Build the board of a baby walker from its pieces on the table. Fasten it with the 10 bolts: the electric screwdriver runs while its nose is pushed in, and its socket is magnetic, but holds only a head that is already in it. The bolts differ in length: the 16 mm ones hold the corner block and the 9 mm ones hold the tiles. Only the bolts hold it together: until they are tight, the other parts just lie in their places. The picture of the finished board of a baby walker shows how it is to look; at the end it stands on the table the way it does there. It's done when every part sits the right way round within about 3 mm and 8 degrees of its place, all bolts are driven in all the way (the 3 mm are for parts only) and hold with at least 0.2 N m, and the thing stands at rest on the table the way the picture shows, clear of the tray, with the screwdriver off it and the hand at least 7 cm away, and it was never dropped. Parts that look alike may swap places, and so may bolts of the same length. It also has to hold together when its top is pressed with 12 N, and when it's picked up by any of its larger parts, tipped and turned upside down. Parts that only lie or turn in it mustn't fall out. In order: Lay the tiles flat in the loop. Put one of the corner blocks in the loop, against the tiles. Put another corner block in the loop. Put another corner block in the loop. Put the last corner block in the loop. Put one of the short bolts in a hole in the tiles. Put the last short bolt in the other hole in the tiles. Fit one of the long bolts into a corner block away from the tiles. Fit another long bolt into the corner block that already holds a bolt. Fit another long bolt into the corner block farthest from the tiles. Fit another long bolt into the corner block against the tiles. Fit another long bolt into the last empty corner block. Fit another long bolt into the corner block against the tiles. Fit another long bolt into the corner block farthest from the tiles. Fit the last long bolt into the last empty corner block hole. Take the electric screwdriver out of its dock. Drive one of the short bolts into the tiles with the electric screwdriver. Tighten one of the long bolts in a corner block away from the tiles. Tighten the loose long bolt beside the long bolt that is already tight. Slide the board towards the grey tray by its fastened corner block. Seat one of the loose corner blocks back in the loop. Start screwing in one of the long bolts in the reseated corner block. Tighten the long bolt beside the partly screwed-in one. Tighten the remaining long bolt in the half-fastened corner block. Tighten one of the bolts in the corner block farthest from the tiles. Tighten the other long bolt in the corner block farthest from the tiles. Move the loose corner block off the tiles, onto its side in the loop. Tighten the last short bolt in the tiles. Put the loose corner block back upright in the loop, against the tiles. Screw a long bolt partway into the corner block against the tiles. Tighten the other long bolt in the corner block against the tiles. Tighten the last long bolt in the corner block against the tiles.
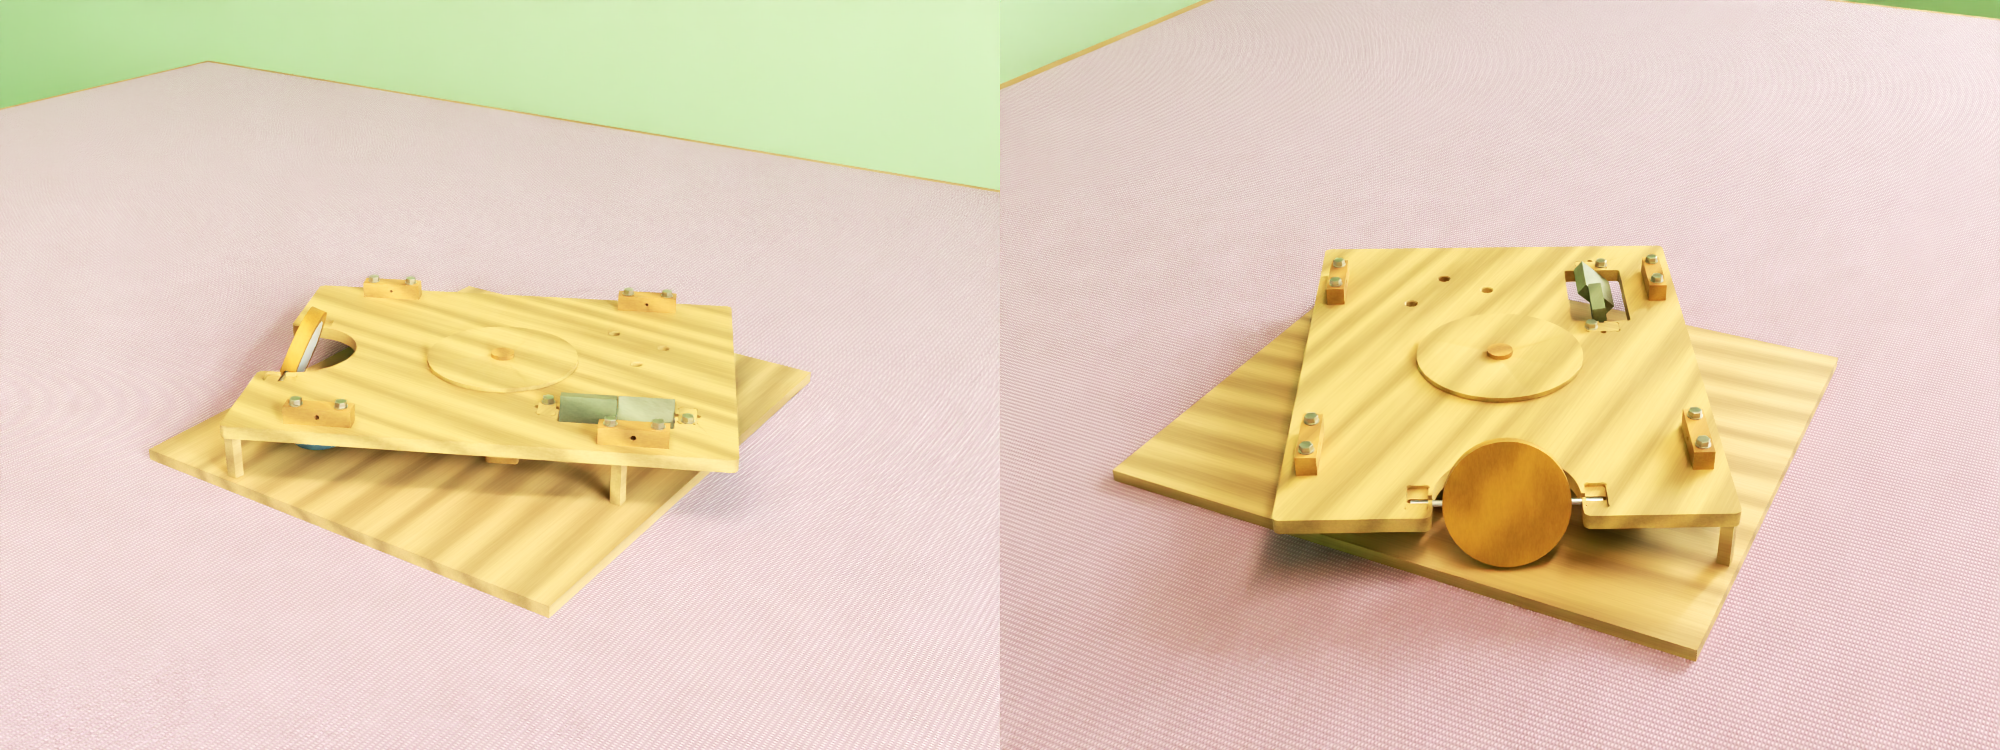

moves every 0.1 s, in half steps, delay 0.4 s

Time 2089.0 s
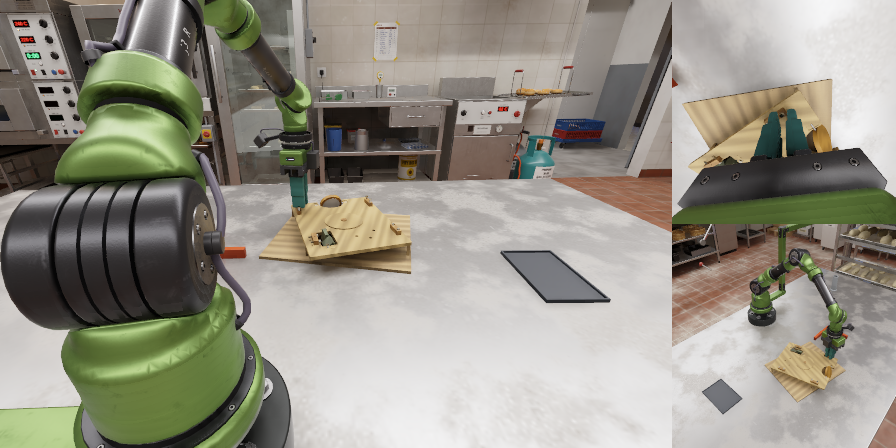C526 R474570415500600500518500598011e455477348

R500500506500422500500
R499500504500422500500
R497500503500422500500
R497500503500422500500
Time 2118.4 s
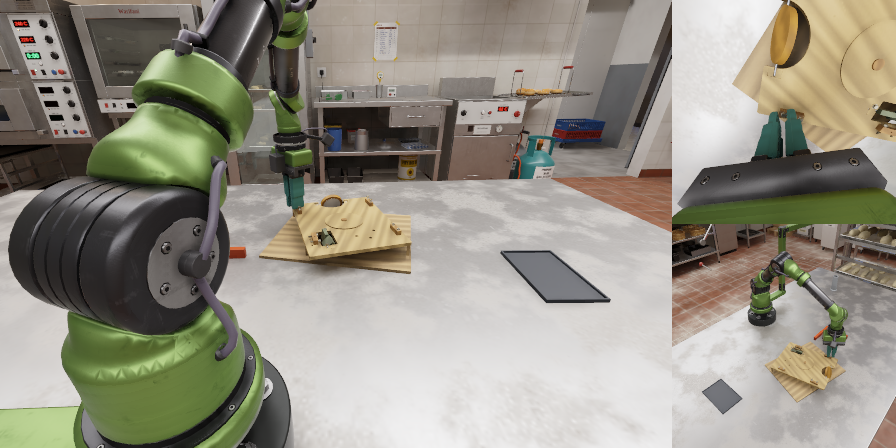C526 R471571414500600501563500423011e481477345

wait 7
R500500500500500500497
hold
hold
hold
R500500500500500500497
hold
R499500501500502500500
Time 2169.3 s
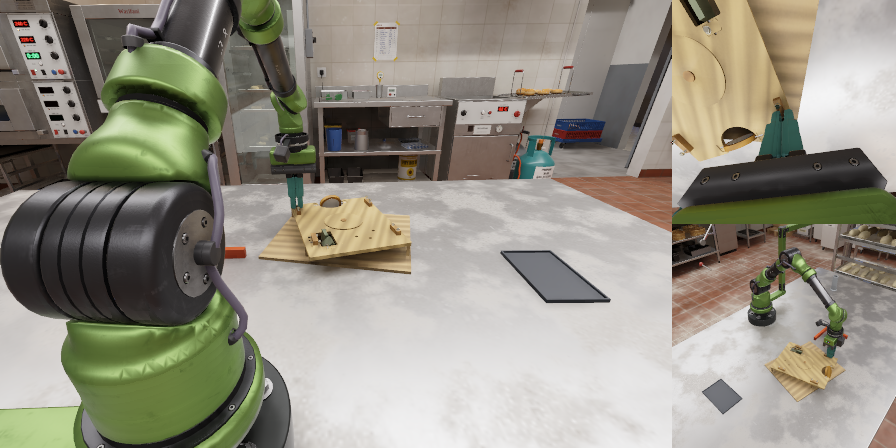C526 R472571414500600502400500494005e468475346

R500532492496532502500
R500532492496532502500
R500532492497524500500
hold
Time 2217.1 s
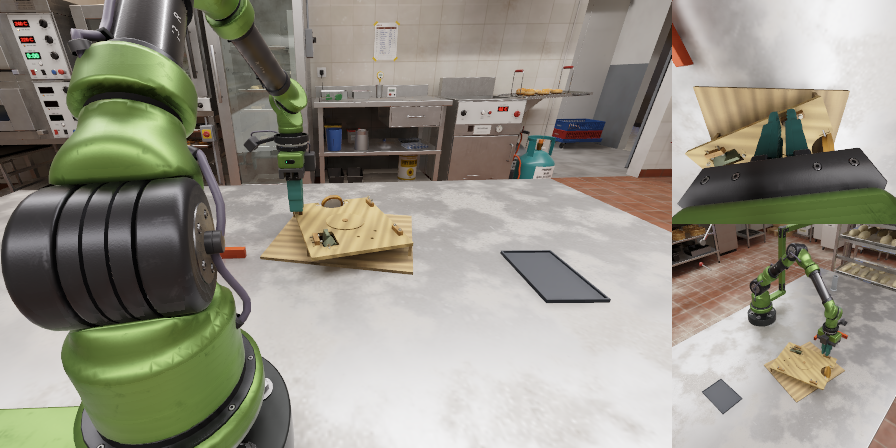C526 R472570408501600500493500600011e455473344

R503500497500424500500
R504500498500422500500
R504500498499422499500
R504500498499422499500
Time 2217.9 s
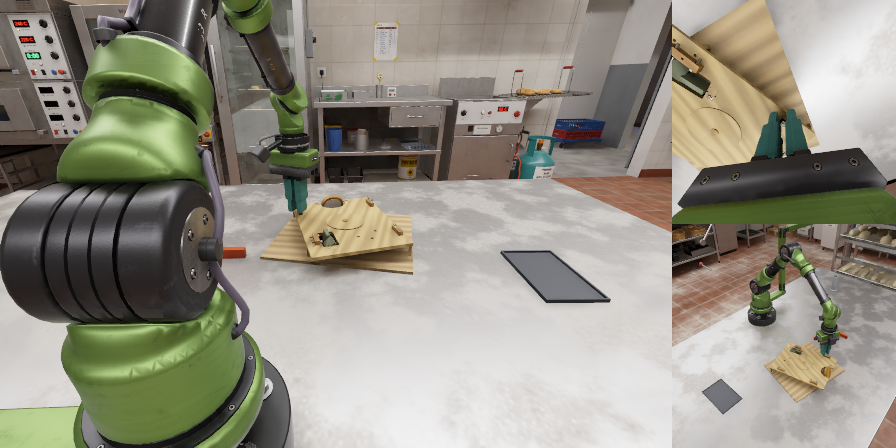C526 R473570407501600500406500535011e464471342

R503500503500422500500
R503502503499422499500
R503502500499422499500
R501500501500422500500
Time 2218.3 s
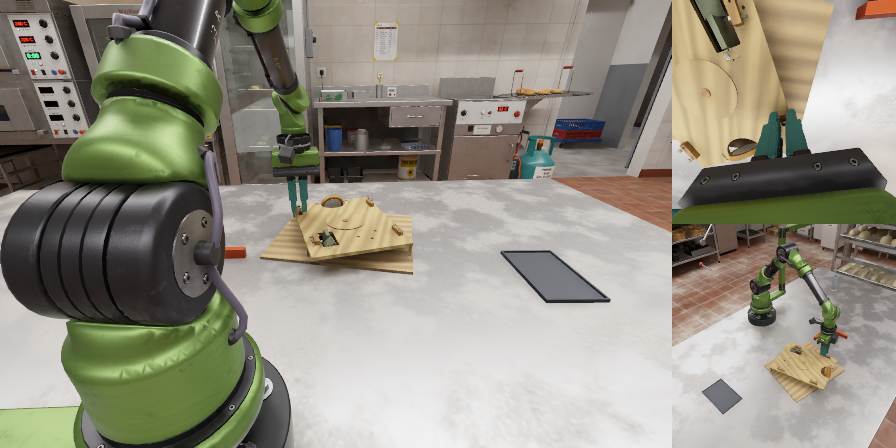C526 R474570407500600501402500479011e468471341

R502500504500424500500
R502500504500424500500
R502500504500422500500
R500500506500422500500
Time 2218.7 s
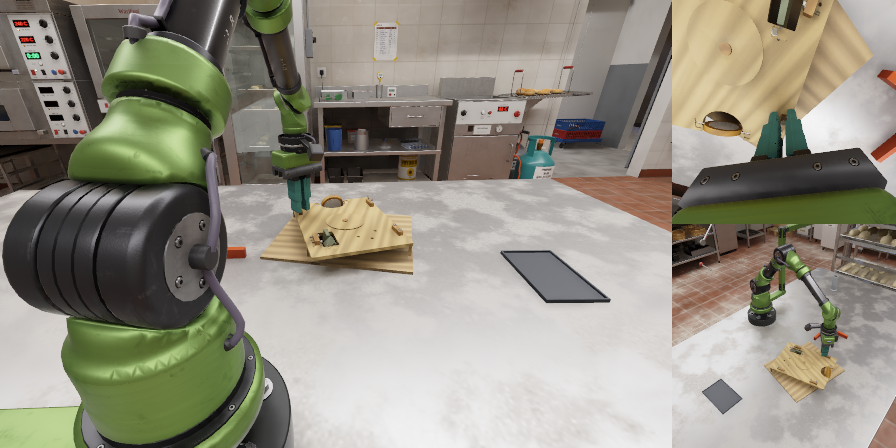C526 R475570407501600500430501429011e472471341

R499500504500422500500
R499500504499422499500
R499500504499422499500
R497500503500426500500
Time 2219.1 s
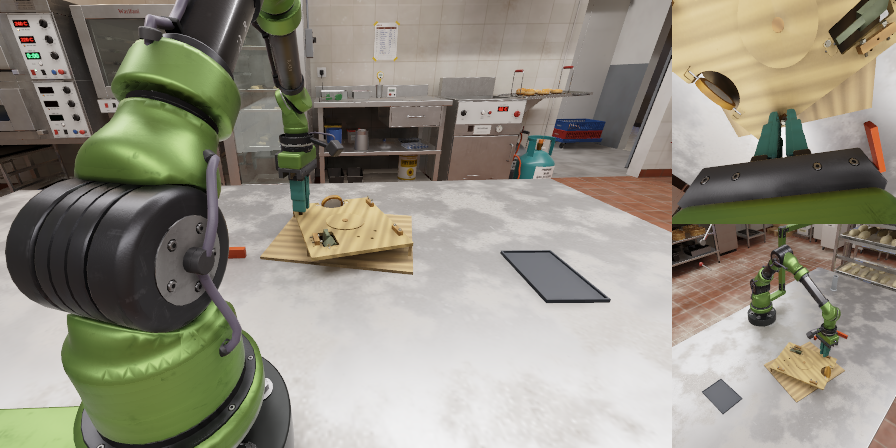C526 R475570408500600500479500402011e477472342

R499500501500440500500
R499500501500458500500
R499500501500478500500
hold
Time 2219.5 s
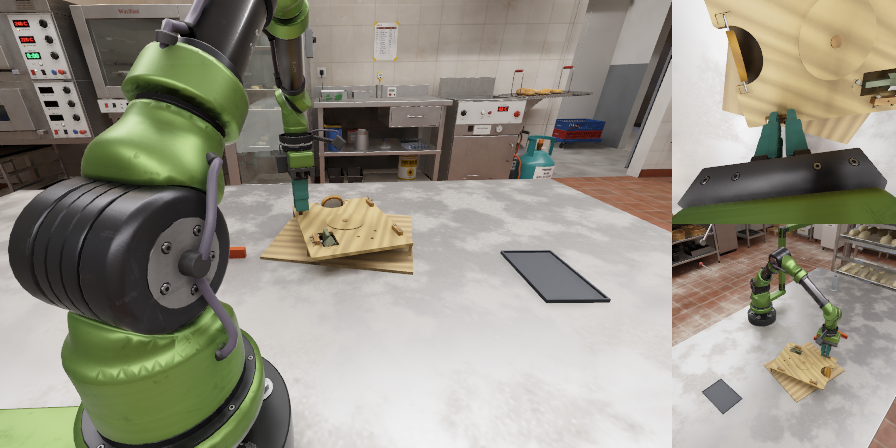C526 R475570409501600500536500407011e480474342

hold
hold
hold
hold
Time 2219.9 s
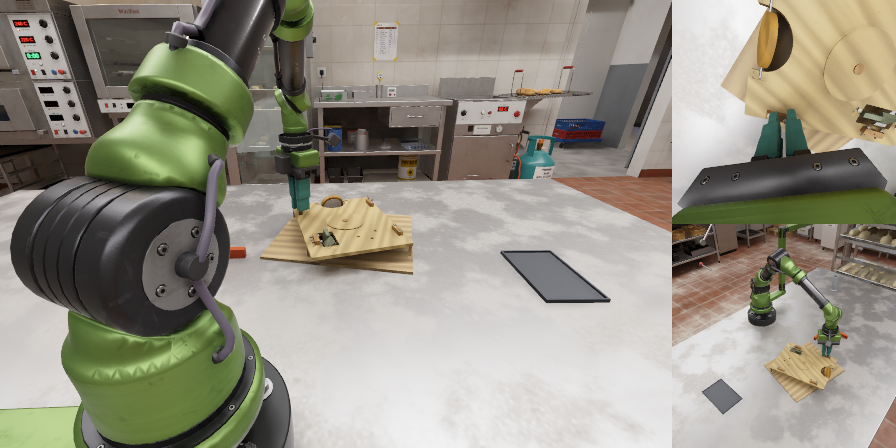C526 R474570409501600500564500424011e482474342

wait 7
R503500500
R504502501
R504500501500500500497
hold
hold
R499500501500500500497
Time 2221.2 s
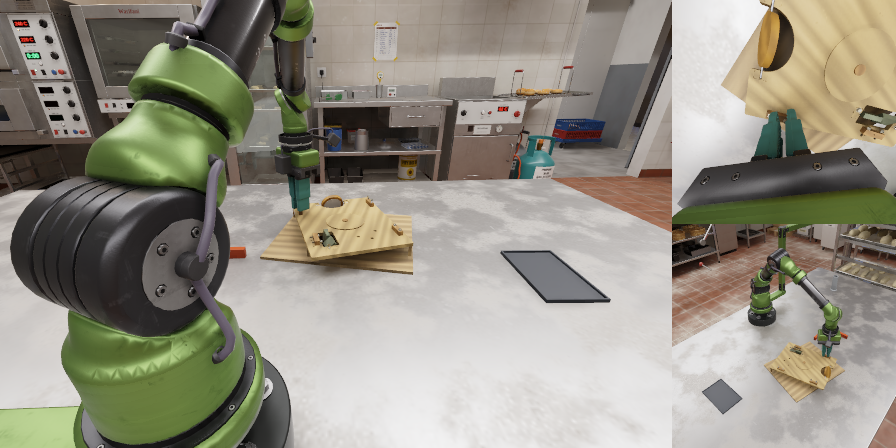C526 R474570409500600500564500424011e482474342

hold
hold
R500500500500508500508
R500500500501524501500
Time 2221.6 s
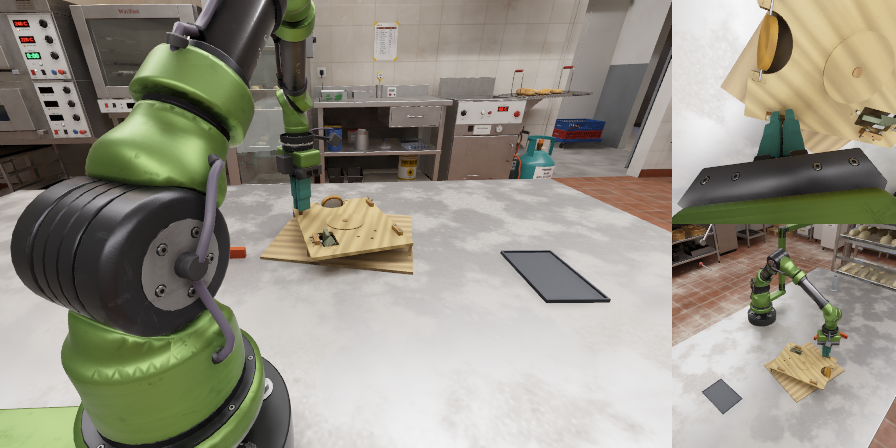C526 R475570410500600500564500424007e482474342

R501500499501544501500
R500500497500562500500
R500500497500574500500
R500500497500578500500
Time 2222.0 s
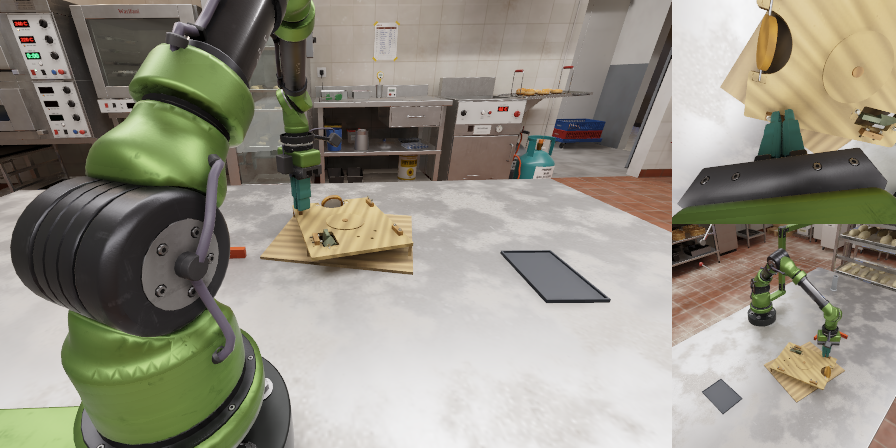C526 R475570410501600500563499422006e482474342

R500500497500578500500
R498500496500576500500
R498500496500576500500
R498500496500578500500
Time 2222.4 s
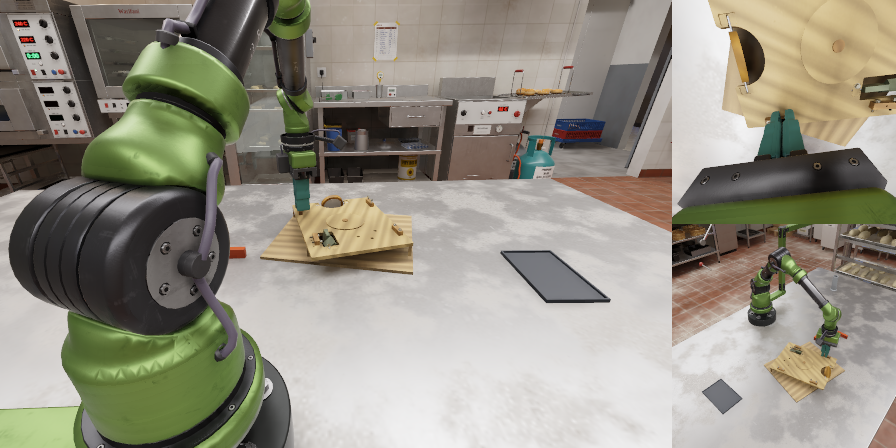C526 R475570409500600500525500403006e480473342

R497500497500578500500
R497500497501578501500
R497500497501578501500
R494500497500578500500
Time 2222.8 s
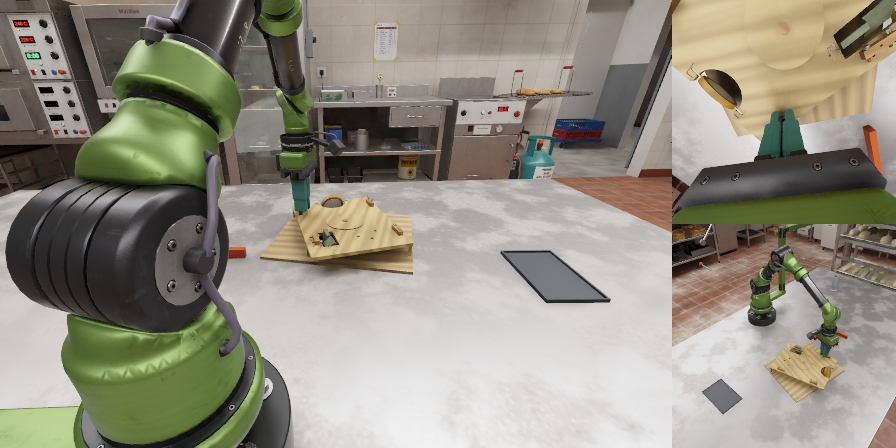C526 R475570408501600500469500405006e476472342

R494500497500576500500
R494500497501576501500
R496500499500578503500
R496500499499578501500
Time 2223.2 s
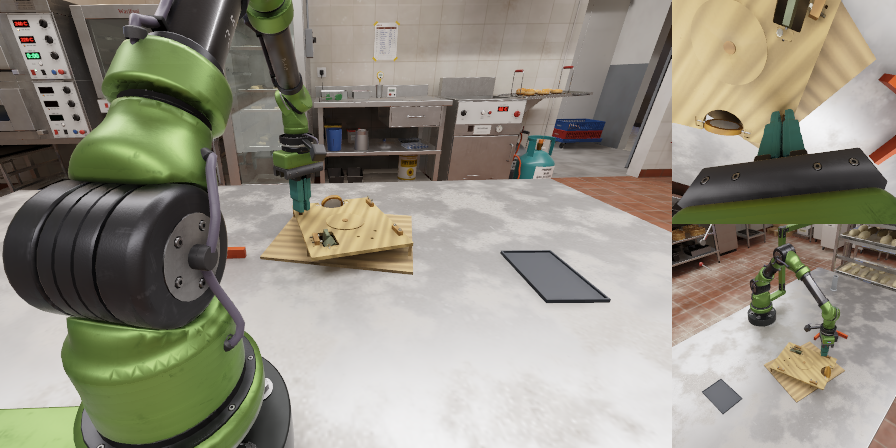C526 R475570407500600500422501437006e472471342

R494500500500578500500
R494500500500578500500
R496500502500578500500
R496500502501578501500e489502503
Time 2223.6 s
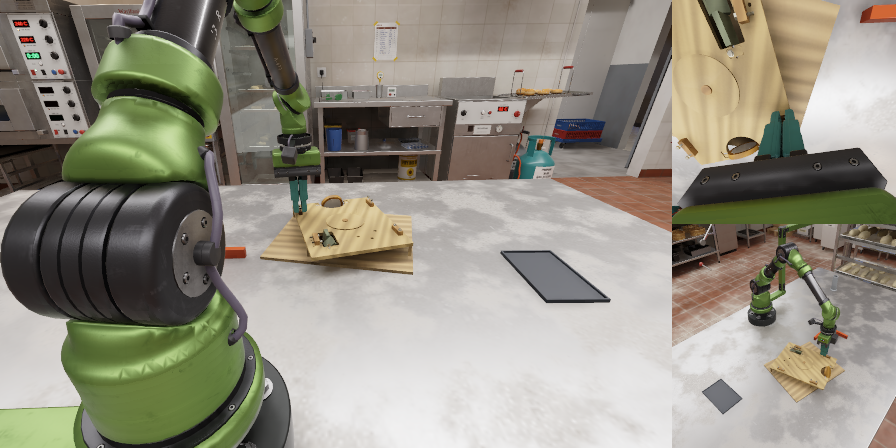C526 R474570407501600501402501482006e468471342

R497500503501576501500
R496500502501576501500
R494500503500578500500
R494500503500578500500
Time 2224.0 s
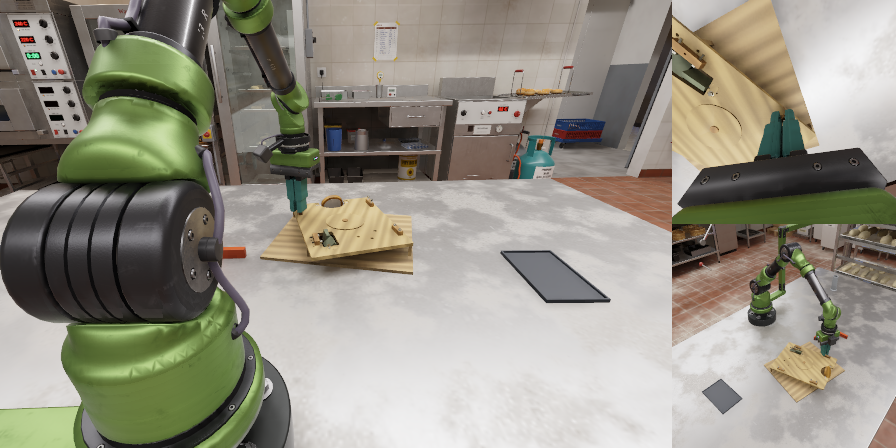C526 R473570407501600500411501545006e463471342

R497500503500578503500
R497500503500578503500
R497500503500568500500
R499500504500552500500
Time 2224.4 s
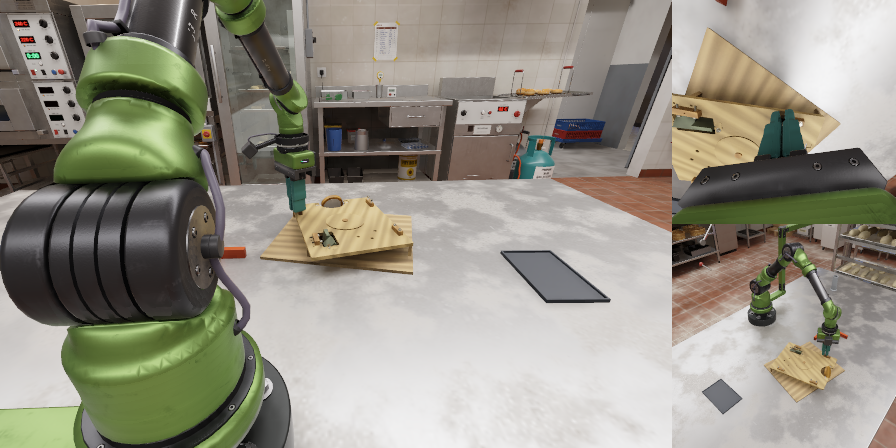C526 R473570408501600501443500582006e459472343

R500500503500534500515
R499500501501516501505
hold
hold
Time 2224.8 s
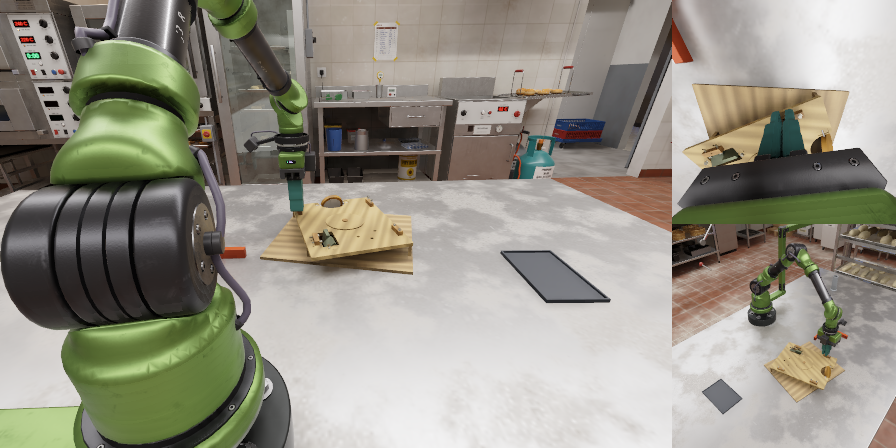C526 R472570408501600500502500600006e455473344

R503500500500490500497
R501500499499476499497
R501500499499456499500
R501500496500436500500
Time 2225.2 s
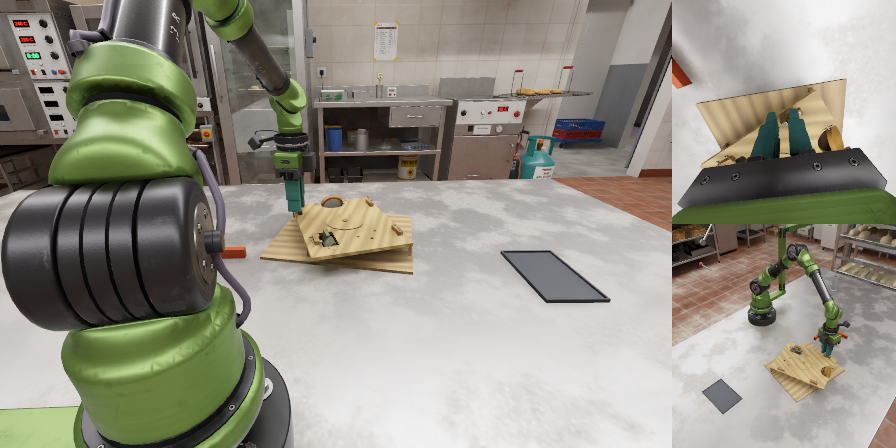C526 R472570409500600501518499598022e454473344

R503500497500426500500
R503500497500424500500
R503500497500422500500
R503500497500422500500
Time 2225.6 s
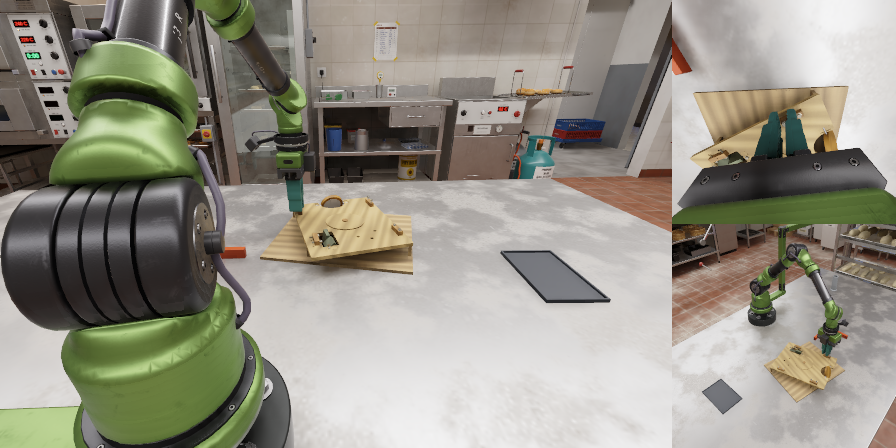C526 R472570409501600500501500600011e455473344

R503500497500422500500
R504500496500422500500
R504500496499424499500
R504500498499424499500
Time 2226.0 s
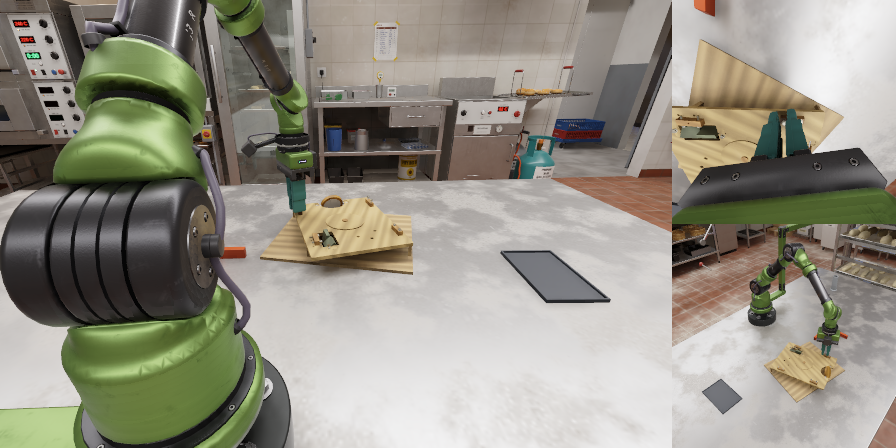C526 R473570408500600501447500585012e460472343

R503500500500422500500
R504498498500422500500
R504498498500422500500
R503500500500422500500
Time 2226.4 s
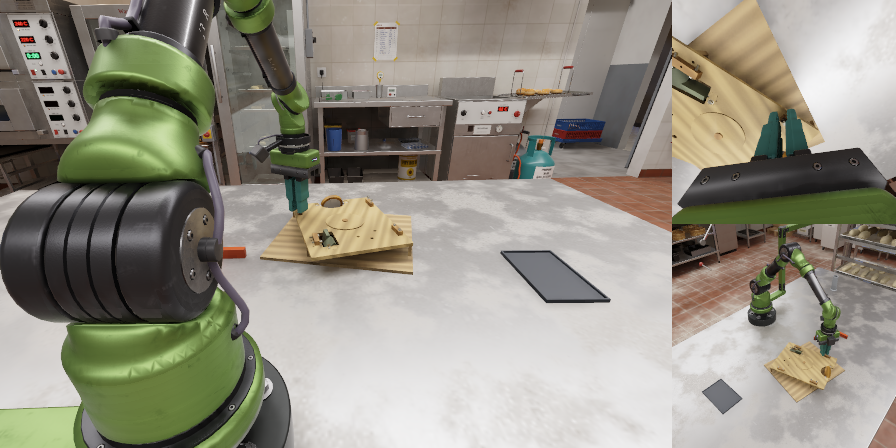C526 R474570407500600500410500543012e464471342

R501502501499422499500
R503500503499424499500
R503500503500424500500
R503500503500422500500
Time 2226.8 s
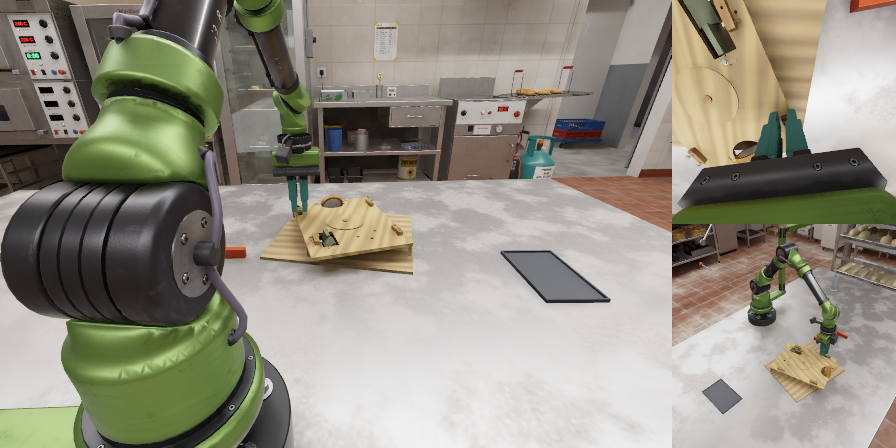C526 R474570407500600501401500487012e469470341

R502500504500422500500
R503500506500422500500
R503500506500422500500
R502500504499424499500
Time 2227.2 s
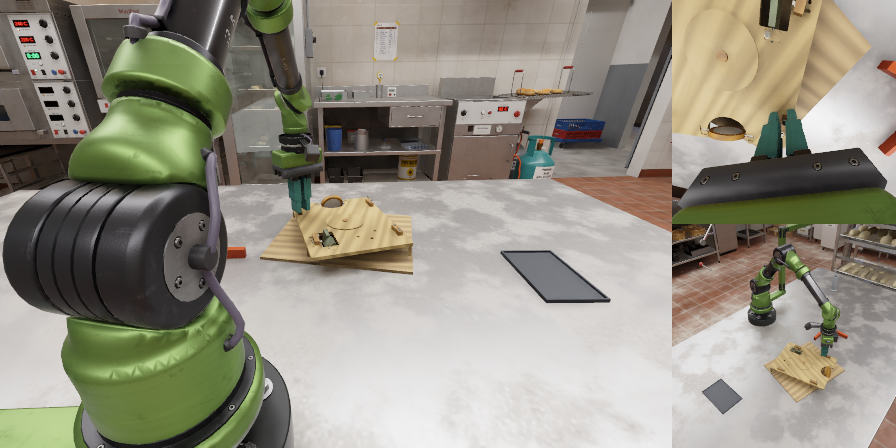C526 R475570407500600500424501436012e473471341

R500500503499424499500
R500500503500422500500
R499500504500422500500
R497500503500422500500
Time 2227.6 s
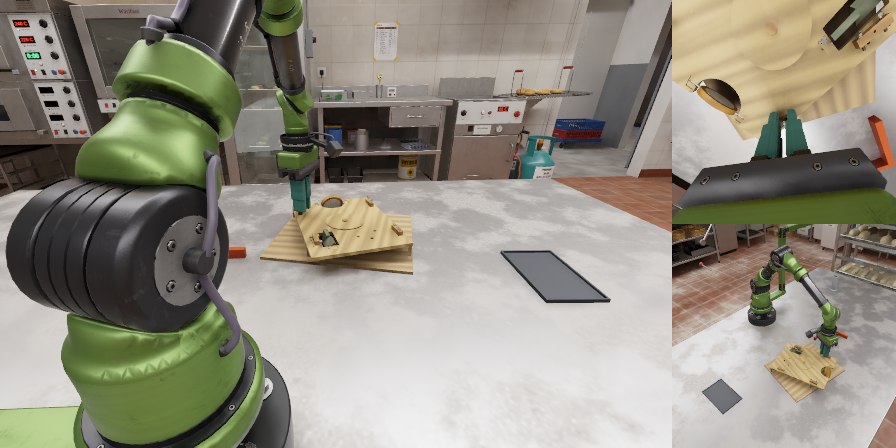C526 R475570408500600500471500404012e477472342

R499500501500432500500
R499500501500446500500
R499502501500466500500
hold
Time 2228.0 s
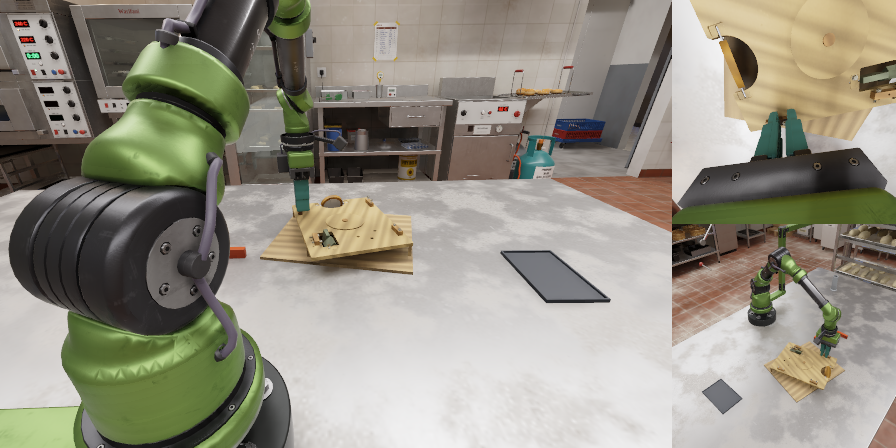C526 R475570409500600500528500404012e480473342

R500500500500496500500
hold
hold
R501500501500502500500
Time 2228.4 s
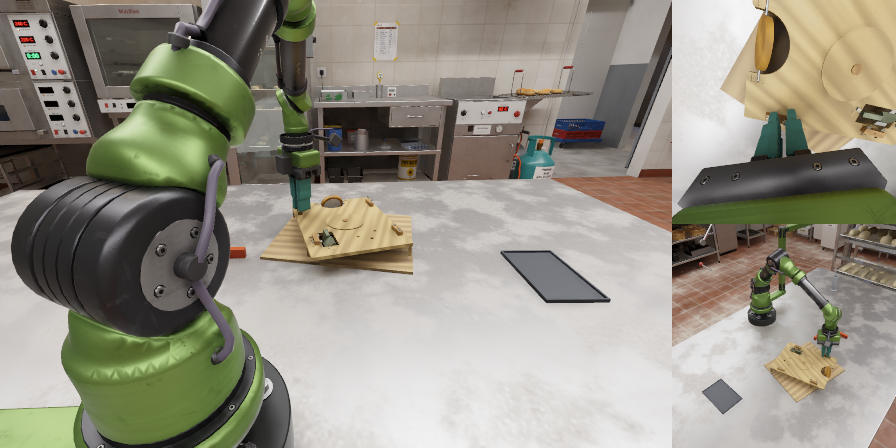C526 R475570409500600500563500423012e483474342

hold
R500500500
hold
hold
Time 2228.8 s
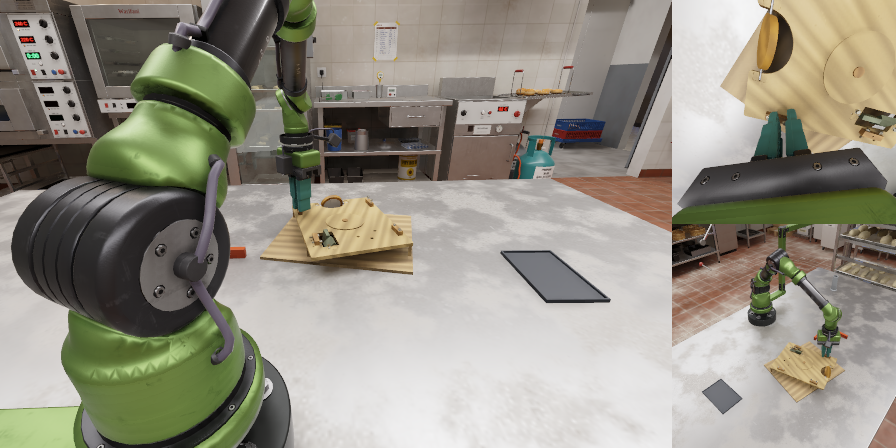C526 R475570409500600500565500424012e483474342

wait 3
R500500500500500500497
R500500500500500500508
hold
R500500500500500500497
hold
R500500500500500500497
hold
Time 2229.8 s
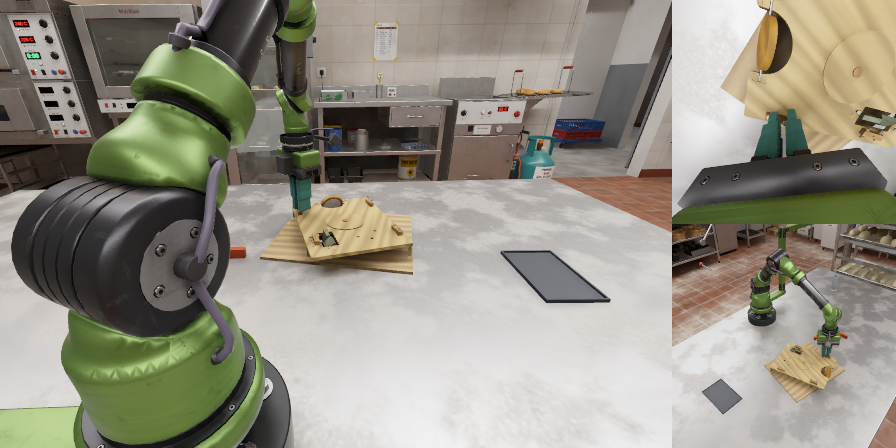C526 R475570409500600500564500423008e483475342

hold
hold
hold
R500500500500504500500
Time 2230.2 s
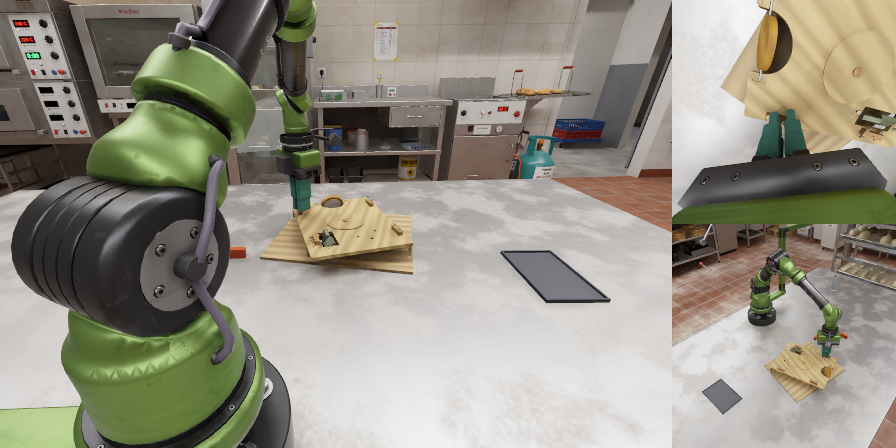C526 R475570409500600500564500423010e483475342

R500500500500518500500
R500500500500534500500
R501502499500554500500
R503502497501570501500
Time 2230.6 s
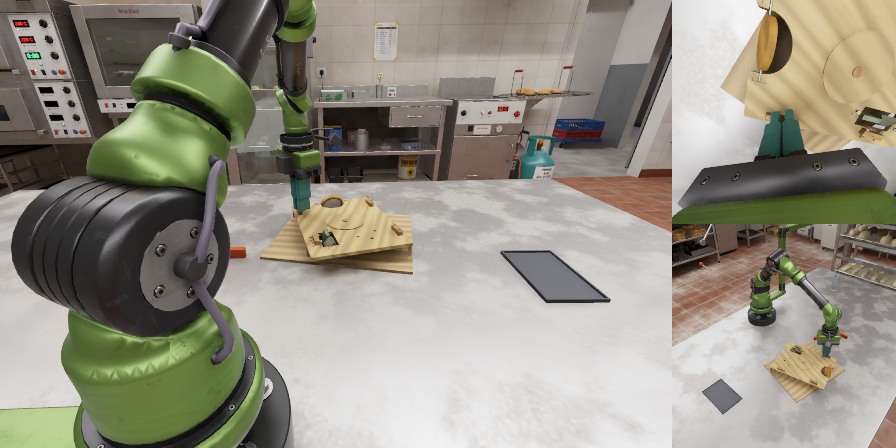C526 R475570409500600500564500423006e483475342

R501502496501578501500
R500502497500578500500
R500500497500578500500
R500500497500578500500
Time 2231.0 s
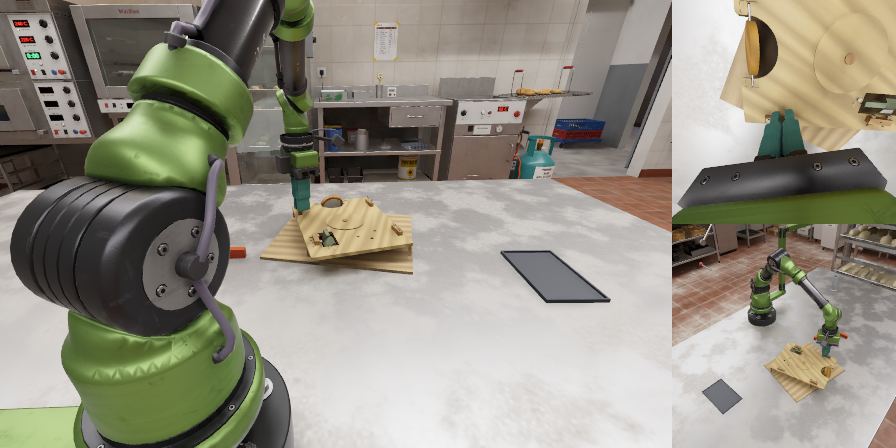C526 R475570409500600500544500410006e481474342

R499500499500578500500
R497500497500576500500
R496500499500576500500
R496502499500578500500
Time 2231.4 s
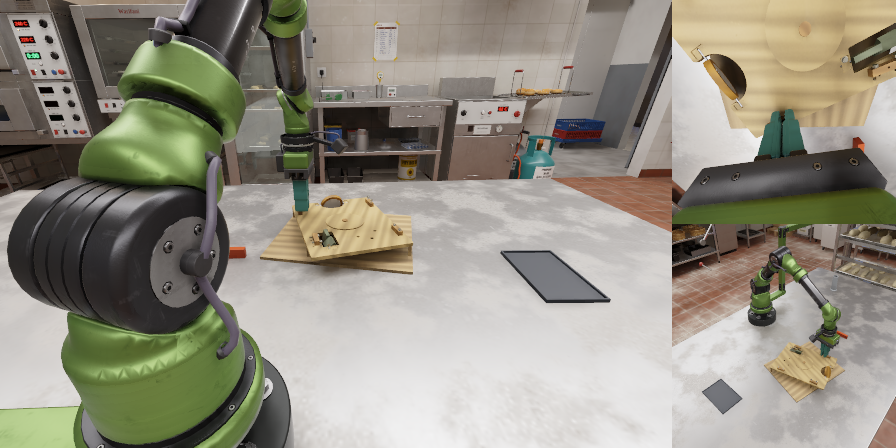C526 R475570408500600500488500401006e478473342

R496502499500578500500
R496502499501578501500
R496502499501578501500
R496502499500578500500
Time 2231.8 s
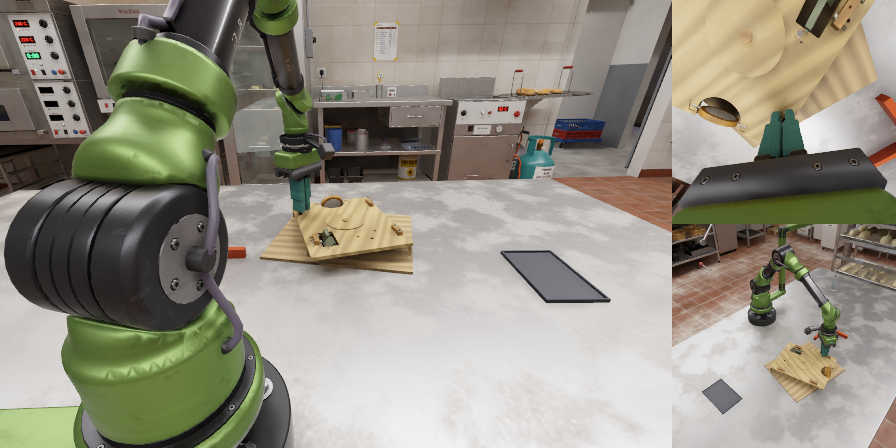C526 R475570408500600500437500423006e474472342

R494502500500576500500
R494502500500576500500
R494500500501578501500
R496500502501578501500
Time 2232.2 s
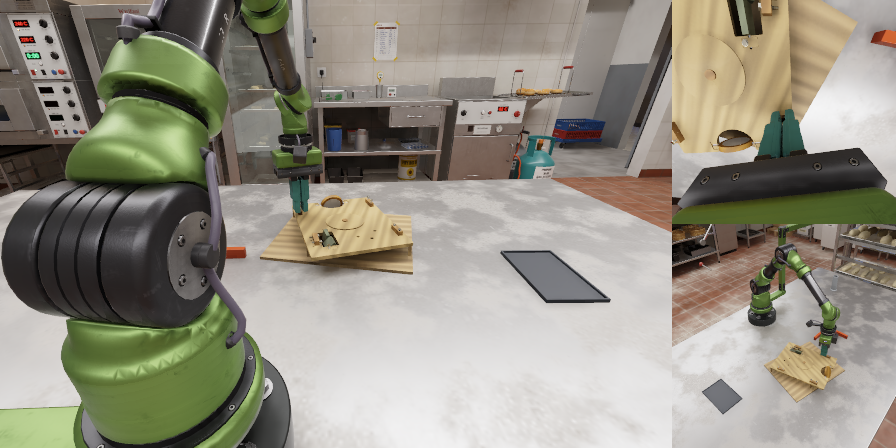C526 R474570407500600500407500463006e470471342

R494500503500578500500
R494498503500578500500
R496498502501578501500
R497498503501576501500
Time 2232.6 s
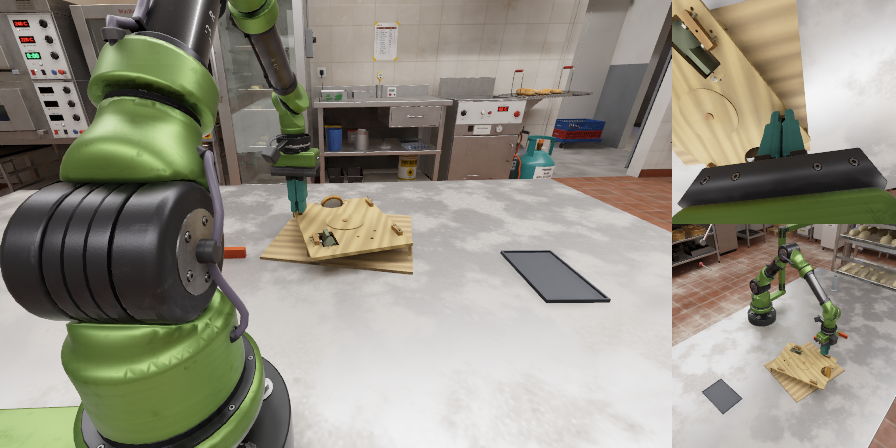C526 R474570407500600500403500526006e465471342

R499500504500576500500
R499500504500578500500
R500500506500578500500
R500500506500574500500
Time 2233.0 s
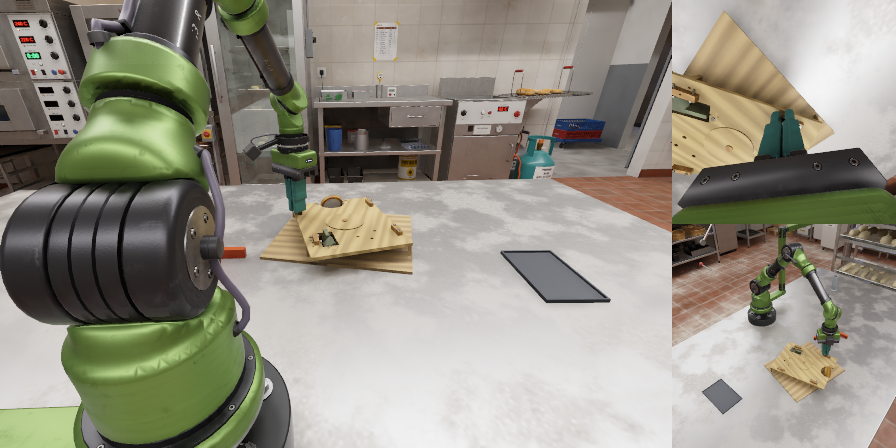C526 R473570408500600500433500575006e461471343

R500500503501560499500
R500500503501542499505
R500500500500522500500
hold
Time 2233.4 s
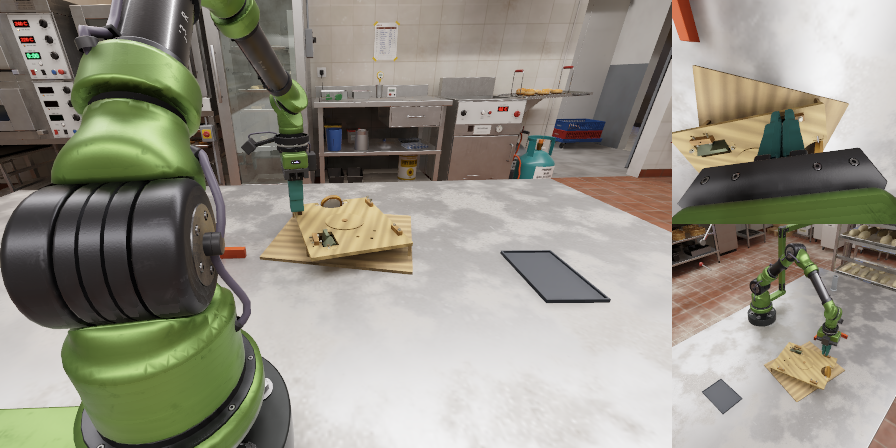C526 R472570408500600500484500599006e456473344

hold
R500500500500496500500
R500500500500482500500
R500500500500464500500
